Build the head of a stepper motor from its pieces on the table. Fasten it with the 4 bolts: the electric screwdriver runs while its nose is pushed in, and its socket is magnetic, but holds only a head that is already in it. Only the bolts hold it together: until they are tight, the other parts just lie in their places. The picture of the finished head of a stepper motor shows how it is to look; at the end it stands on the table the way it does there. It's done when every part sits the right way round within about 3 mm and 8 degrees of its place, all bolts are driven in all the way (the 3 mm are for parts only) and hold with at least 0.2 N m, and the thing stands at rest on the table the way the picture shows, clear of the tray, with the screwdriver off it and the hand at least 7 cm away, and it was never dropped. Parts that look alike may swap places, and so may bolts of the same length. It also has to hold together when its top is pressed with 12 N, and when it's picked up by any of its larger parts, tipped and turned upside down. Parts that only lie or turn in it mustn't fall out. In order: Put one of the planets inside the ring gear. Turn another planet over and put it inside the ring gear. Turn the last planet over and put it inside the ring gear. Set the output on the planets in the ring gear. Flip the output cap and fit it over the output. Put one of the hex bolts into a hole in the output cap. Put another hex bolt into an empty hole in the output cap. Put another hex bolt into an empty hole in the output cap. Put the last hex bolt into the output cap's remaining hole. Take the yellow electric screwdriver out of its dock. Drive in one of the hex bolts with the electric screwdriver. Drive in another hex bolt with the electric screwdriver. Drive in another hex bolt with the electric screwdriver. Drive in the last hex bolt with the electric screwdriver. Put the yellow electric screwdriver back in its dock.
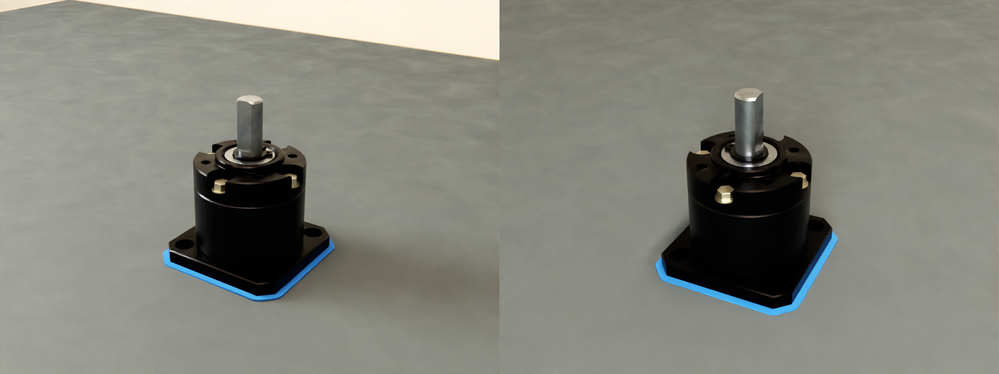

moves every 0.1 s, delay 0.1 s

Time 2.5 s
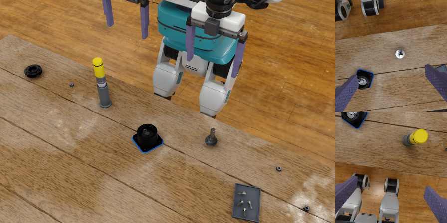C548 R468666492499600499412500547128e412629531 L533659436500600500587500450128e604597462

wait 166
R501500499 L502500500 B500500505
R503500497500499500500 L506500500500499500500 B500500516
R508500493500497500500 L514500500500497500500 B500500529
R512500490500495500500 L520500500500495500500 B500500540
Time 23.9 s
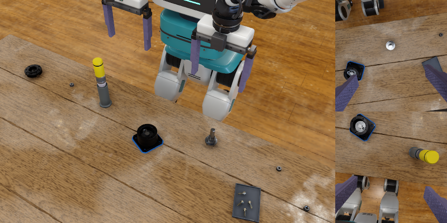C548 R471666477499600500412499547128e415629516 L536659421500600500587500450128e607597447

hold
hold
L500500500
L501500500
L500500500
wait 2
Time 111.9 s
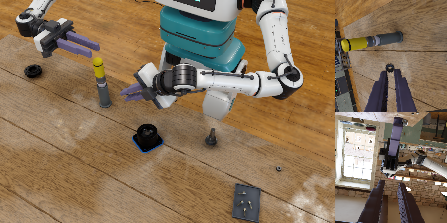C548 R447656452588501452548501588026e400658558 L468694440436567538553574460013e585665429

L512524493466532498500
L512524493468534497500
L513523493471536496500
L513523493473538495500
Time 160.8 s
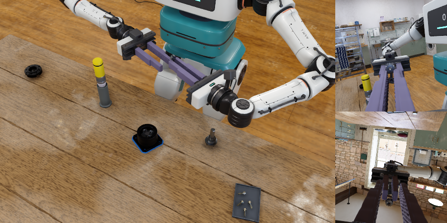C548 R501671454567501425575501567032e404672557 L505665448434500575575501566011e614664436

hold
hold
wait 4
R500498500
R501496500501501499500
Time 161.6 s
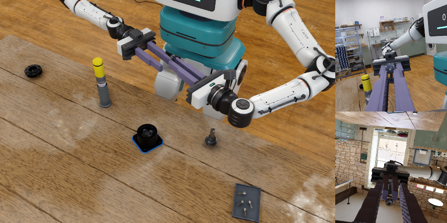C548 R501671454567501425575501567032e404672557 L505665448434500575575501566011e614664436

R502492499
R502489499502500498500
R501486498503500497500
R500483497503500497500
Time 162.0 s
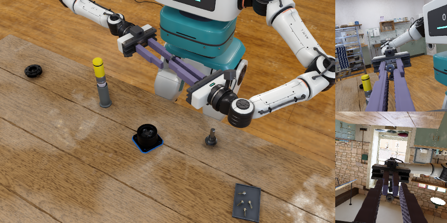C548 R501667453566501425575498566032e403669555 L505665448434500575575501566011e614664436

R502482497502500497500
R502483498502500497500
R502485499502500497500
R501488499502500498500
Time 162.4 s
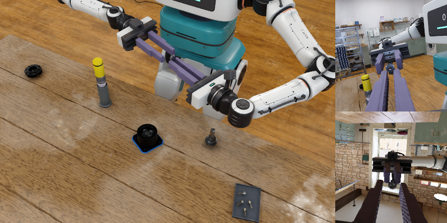C548 R502659452566501425575492566032e402663552 L505665448434500575575501566011e614664436

R501492499
R501494499501500499500
hold
hold
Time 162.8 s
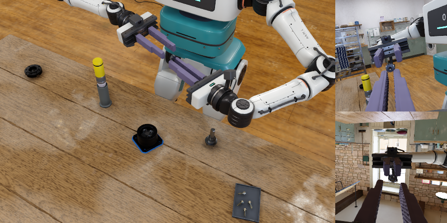C548 R502656452566501425575489565032e401659550 L505665448434500575575501566011e614664436

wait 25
R500500500500500500493
R501500499
R503500498
R504500496500500499504
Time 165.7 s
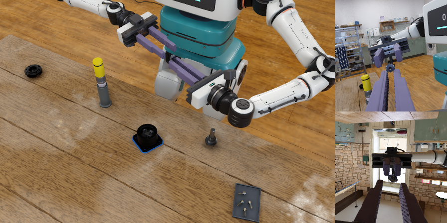C548 R503656452566501425575489566032e401659550 L505665448434500575575501566011e614664436

R504500494
R504501494501500500497
R504501496501500500500
R502500497
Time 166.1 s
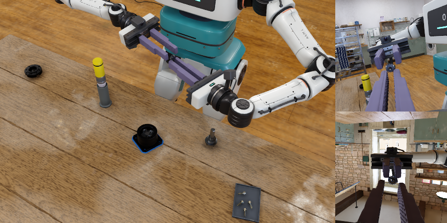C548 R505656449566501425575488566026e402660546 L505665448434500575575501566011e614664436

hold
R500500500
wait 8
R500499500
hold
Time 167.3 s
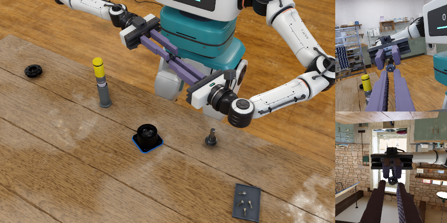C548 R505656449566501425575488565022e402660545 L505665448434500575575501566011e614664436

R500499500
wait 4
R500500500500500500497
R500500500500500500496
R500500500500500500508
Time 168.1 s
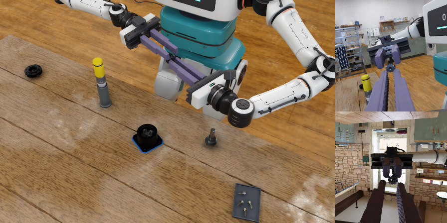C548 R505656449566501425575488565022e402659545 L505665448434500575575501566011e614664436

hold
R500500500500500500497
hold
hold
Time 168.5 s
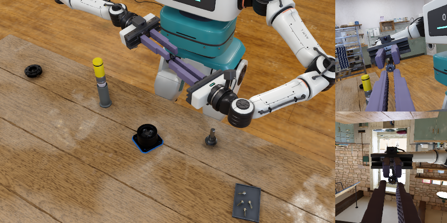C548 R505656449566501425575488565020e402659545 L505665448434500575575501566011e614664436

hold
R500500500500500500497
hold
hold
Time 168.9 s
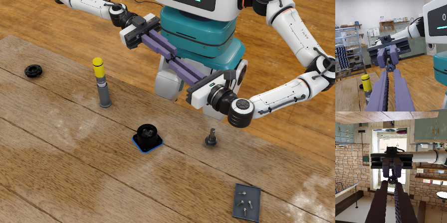C548 R505656449566501425575488565013e402659545 L505665448434500575575501566011e614664436

hold
hold
hold
hold
hold
L500500500500500500515
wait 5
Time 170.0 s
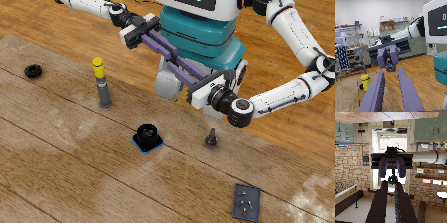C548 R505656449566501425575488565013e402659545 L505665448434500575575501566026e614664436

L501500498
L502499496
L505499493e500505502
L509500490e501509503
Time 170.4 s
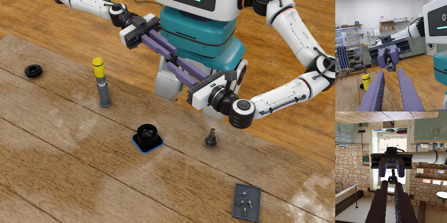C548 R505656449566501425575488565013e402659545 L506665447434500575575501566026e614664436

L511501488e501509503
L512500486e500508503
L510500488
L506501491e498506501
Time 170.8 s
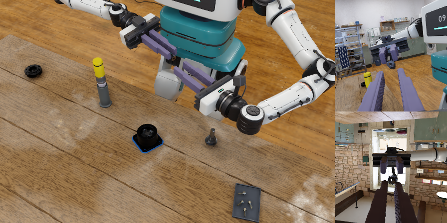C548 R505656449566501425575488565013e402659545 L511665441434500575575501566026e615667437

L503501495
L501501498
hold
hold
hold
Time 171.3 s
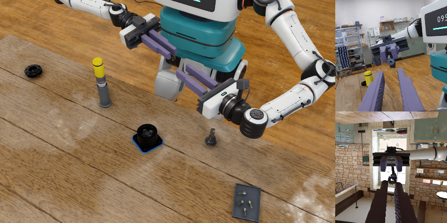C548 R505656449566501425575488565013e402659545 L512665440434500575575501566026e614669437

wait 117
R500500500501500499495 L501501500500500499514
R500503499505501497500 L503506499497500496500e500501501
R499506498510501493495 L506513497492500492500e502500501
R498510497518502488500 L510522496487499486500
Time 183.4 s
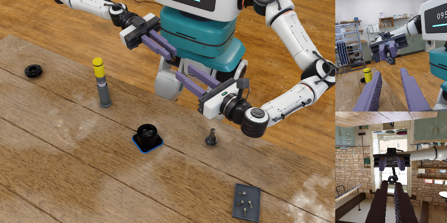C548 R505657448566503425575482564013e402659545 L513667439434506575575500566040e614669438

R496515495526503484500 L515531494482499480500
R496519494532505481500 L521540492476499475500
R494522493537507478500 L525546489472498471500
R494523493538509477500 L528547486470497470500
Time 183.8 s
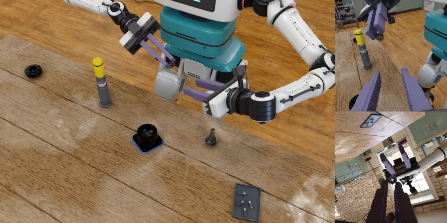C548 R503664446564518425567440543013e401653542 L521682436442548566574496568040e618663437

R494523492538512477500 L529546484469497469500
R495523492538514477500 L531546482469497470500
R494523493537516478500 L530543482470496472500e498488497
R494523495536519479500 L527535484473496476500
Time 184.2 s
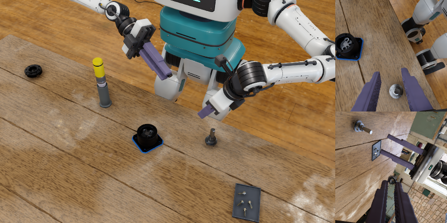C548 R500674441560539430542410487013e402645537 L534703430473591531568495573040e621655437

R495522495536521480500 L522527487478497480500
R495522495535523481500 L515519491484498486500
R495521494534525482500 L510512494490499491500
R494522494533527483500e510499480 L505505497
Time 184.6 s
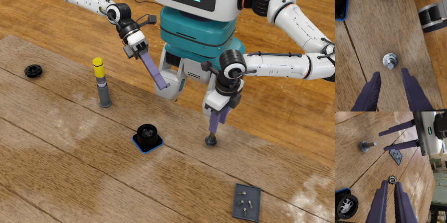C548 R497684439553558438503426433013e405644529 L543714425498600502563500577040e618654435

R493523494531529484500 L501502500499500499500e499498499
R492523495530531485500e511500480 L500501500
R492522495530532487500
R492519495528534488500
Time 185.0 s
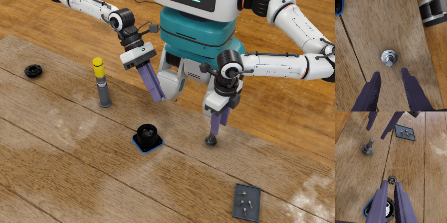C548 R494695437543575449454469417013e410645521 L543715424500600500563500577040e618654435

R492521496527536490500
R492521494526537491500
R494520493524538493500e519496477
R494520494523540495500
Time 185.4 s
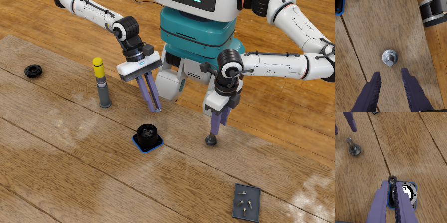C548 R491704435531588463414509450013e416644511 L543714424500600500563500577040e618654435

R494520495521541496500
R493520496520542498500
R492518496518542500500e524498479
R492518496516543502500
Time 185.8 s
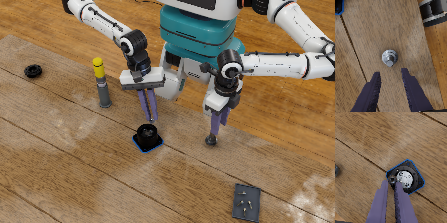C548 R489712434516596479403519515013e426644502 L543714424500600500563500577040e618653435

R492517496515542503500
R494515497513537503500
R495512497509531504500
R497509497506522504500e517500491
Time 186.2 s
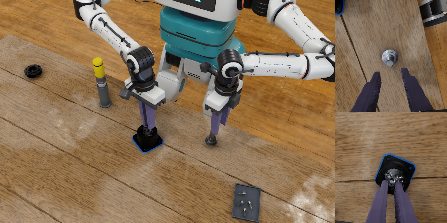C548 R487719432503600495428506569013e438645494 L543714424500600500563500577040e618653435

R498506498504514503500
hold
hold
R500501500
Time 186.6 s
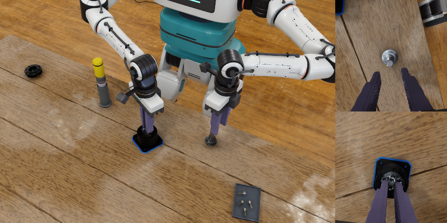C548 R487721431499600500442499581013e443645491 L543714424500600500563500577040e618654435

hold
R500500500
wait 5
R500500500500501500500
hold
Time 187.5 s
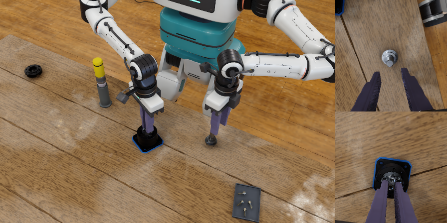C548 R487721431499600500441500581013e443646491 L543714424500600500563500577040e618654435

hold
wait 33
R500502500500499500500
R500505500
R500505500
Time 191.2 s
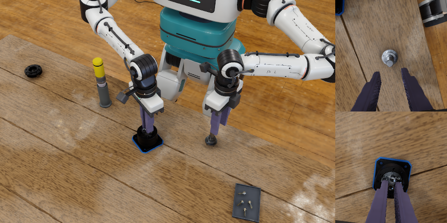C548 R487721431499600500442500581013e443646491 L543714424500600500563500577040e618654435

R500504499
R500504499
R499504500500499500500
R498503500
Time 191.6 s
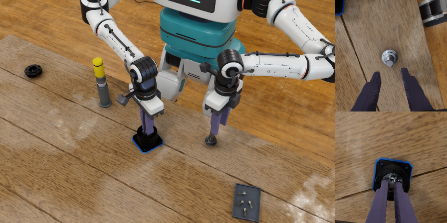C548 R487723431499600500441500581013e444647491 L543714424500600500563500577040e618654435

R498503499
R498504499
R499504499
R500502499
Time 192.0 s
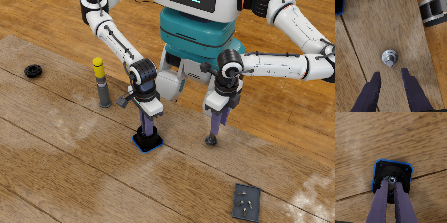C548 R486725430499600500441500581013e444648491 L543714424500600500563500577040e618654435

R501502499
hold
R499501500
R499500501
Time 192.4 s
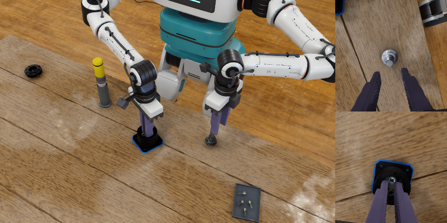C548 R486726430499600500441500581013e444648491 L543714424500600500563500577040e618654435

R498500502
hold
R500500500
R501501499
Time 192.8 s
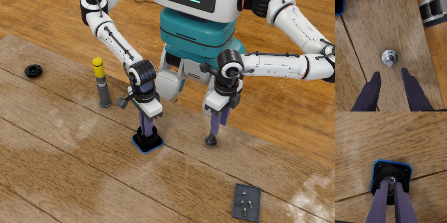C548 R486726431499600500441500581013e443648491 L543714424500600500563500577040e618654435

R501501498
R501501499
R500501500
R500502500
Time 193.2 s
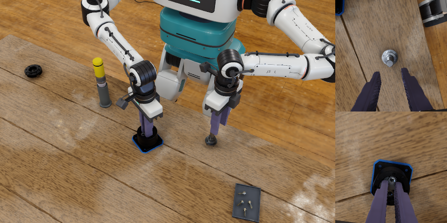C548 R486726430499600500441499581013e444649491 L543714424500600500563500577040e618654435

R500502500
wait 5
R500500500500500500514
R500500500500500500504
R501500500
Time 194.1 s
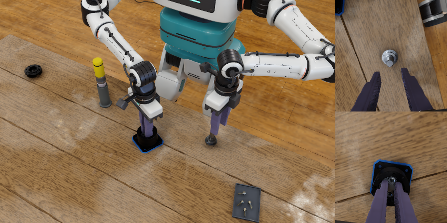C548 R486727431499600500441500581013e444649491 L543714424500600500563500577040e618654435

hold
hold
hold
hold
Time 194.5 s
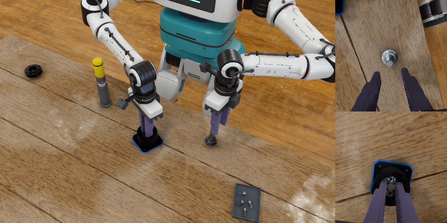C548 R486727431499600500441499581017e444649491 L543714424500600500563500577040e618654435

R500499500
R500498500
R501495500
R501493500
R501490500
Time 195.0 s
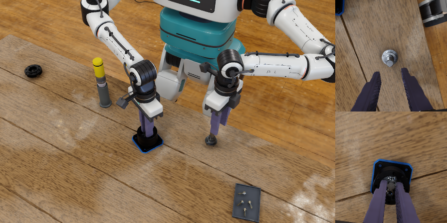C548 R486725431499600500441499581017e443649491 L543714424500600500563500577040e618654435

R501487499
R500485499
R500484500
R499487501
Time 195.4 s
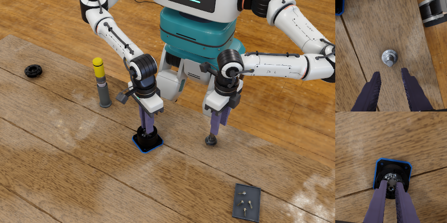C548 R486720430499600500441500581017e443646491 L543714424500600500563500577040e618654435

R499491500
R500495500
R500498500
hold
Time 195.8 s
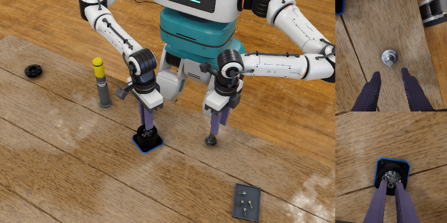C548 R486716431499600500441500581017e443644491 L543714424500600500563500577040e618654435

hold
hold
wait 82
L499502501500504500500
L497504502500510500500
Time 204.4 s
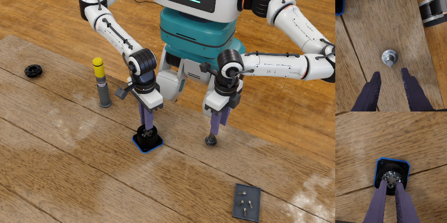C548 R486716430499600500441500581017e443644491 L543714424500600500564500577040e618654435

L495508504500515500500
L494512505500518500500
L494514504500517500500
L495514503500514500500
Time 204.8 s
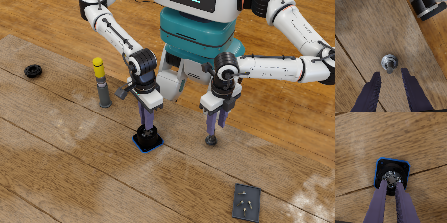C548 R486716430499600500441500581017e443644491 L541719426500600500580500560040e616656434

L497512503500509500500
L499510502
L500507500
L500505500500500500500
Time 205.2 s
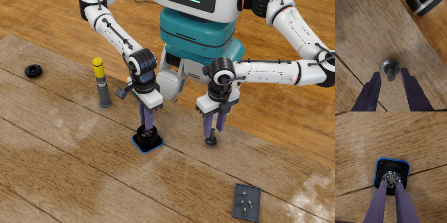C548 R486716430499600500441500581017e443644491 L540724427500600500586500551040e615658434

hold
hold
L500500500
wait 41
L500500500500500500460
hold
hold
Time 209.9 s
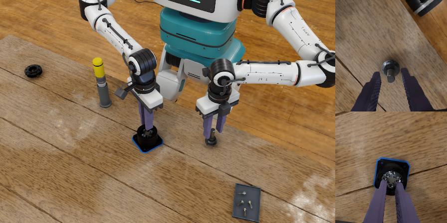C548 R486716430499600500441500581017e443644491 L540725427500600500586500551040e615658434

hold
hold
hold
hold
hold
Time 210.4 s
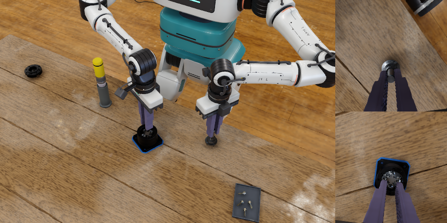C548 R486716430499600500441500581017e443644491 L540725427500600500586500551014e615658434

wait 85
R499498501500501500540 L500499500
R497493502500502500540 L500496500
R493484505499504500540e490488505 L499491500500502500500
R488475508500506500540 L497486500500506500500
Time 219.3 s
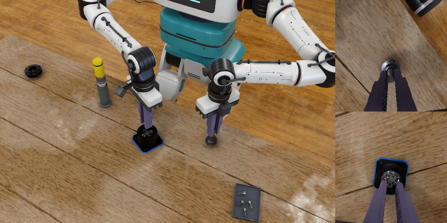C548 R485714431499600500443500582027e442643491 L540724427500600500586500550014e615658434

R484468512500509500540 L494482500500513500500
R480464516500511499540 L491478501500521500500
R475461519500511499532e476478520 L485476501500530500500
R469462523501511500500 L480478502500538500500e478495490
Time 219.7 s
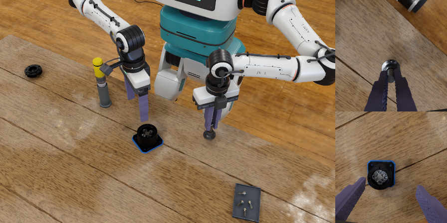C548 R478699437500600499455501589107e434636496 L537715427500600500596500527014e612655433

R467465526501511500500 L476480501500543500500
R468468528501511500500 L473483502499546500500
R468474529501511500500 L471488503500546500500
R465477528501511500500 L470490502500546500500
